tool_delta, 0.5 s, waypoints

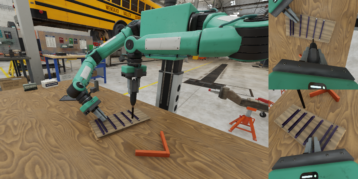R -149 365 560, 70 70 -14, -20 0 -98, 8. L 4 197 547, 0 100 0, 83 0 56, 30. Base. Camera 1155, 1 33 94, 100 -4 0

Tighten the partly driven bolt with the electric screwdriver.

R498500503500499500501 L500498522501500500490 B500500500
